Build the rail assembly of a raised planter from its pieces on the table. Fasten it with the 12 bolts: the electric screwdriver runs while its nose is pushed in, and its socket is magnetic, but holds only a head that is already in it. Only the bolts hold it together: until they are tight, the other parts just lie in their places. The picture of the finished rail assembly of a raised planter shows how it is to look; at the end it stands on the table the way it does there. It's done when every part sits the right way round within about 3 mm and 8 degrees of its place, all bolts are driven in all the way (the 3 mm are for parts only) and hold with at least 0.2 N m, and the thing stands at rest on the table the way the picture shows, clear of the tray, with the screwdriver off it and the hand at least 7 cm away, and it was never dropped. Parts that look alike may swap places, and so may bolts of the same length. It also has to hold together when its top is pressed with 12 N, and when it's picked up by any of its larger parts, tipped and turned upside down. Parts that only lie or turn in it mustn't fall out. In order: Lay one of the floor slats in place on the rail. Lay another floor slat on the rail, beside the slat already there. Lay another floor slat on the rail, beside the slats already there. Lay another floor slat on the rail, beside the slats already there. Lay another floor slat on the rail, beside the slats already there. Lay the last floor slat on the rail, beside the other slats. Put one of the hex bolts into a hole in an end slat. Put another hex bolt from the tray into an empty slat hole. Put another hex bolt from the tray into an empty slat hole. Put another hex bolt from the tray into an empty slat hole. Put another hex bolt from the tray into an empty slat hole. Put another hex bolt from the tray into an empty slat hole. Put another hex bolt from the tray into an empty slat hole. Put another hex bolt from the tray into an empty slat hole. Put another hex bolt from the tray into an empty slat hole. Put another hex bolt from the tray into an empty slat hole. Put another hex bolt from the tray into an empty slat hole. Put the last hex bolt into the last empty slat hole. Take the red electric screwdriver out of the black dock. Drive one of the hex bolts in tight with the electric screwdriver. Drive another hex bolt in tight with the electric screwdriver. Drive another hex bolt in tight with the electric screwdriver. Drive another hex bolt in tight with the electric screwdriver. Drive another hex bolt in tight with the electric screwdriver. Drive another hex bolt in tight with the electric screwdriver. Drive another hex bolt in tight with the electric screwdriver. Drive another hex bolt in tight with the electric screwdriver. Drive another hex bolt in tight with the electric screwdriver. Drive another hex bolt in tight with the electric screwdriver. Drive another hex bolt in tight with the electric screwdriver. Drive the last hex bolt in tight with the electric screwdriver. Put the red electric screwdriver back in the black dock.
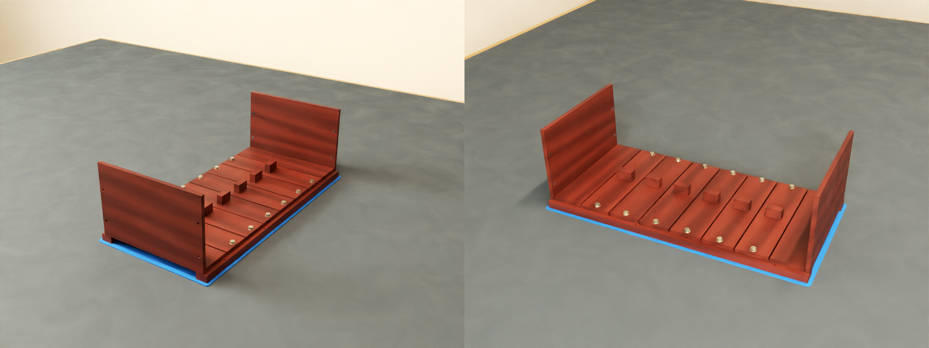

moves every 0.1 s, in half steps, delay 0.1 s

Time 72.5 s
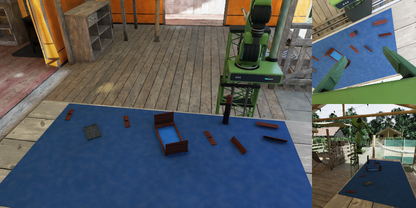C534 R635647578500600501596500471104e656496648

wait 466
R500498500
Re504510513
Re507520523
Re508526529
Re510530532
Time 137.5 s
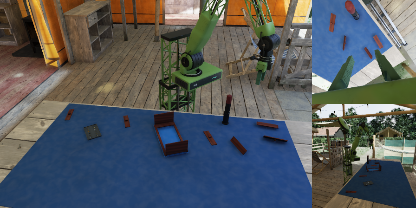C534 R655689571499600501561500579058e609534623

R564584462500488498500
R561582464498488500500
R561580464498488500500
R559582466500488498500
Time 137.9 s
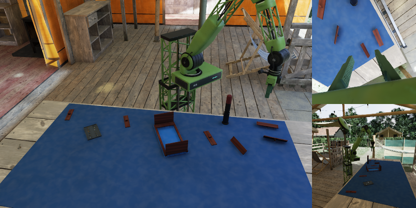C534 R671709562499600501552500585058e626547608

R555586463500488498500
R551586467498488500500
R549586468498488500500
R546592470500490498500
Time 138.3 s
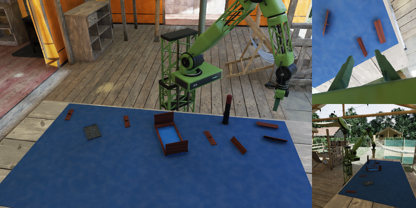C534 R681725556499600501545500589058e641562595

R544598470500490498500
R542598473498492500500
R536594475498492500500
R529590480500494498500
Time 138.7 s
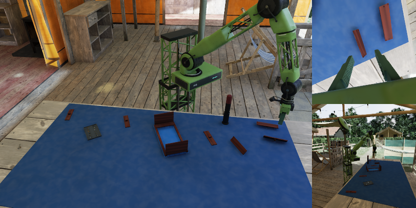C534 R690746550499600501539500592058e654580584

R523586483500496498500
R515574490498496500500
R511560493498496500500
R505542497
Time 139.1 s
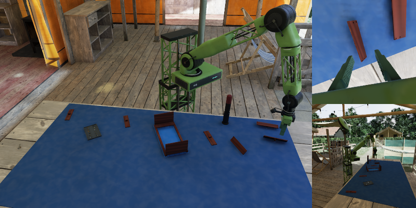C534 R694764547499600501536500593058e662593577

R500526498
R500510500
hold
hold
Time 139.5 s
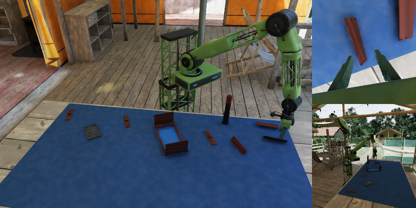C534 R694766547499600500536500593058e663596576

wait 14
R500508500
R498522500
R498534500
R500536500
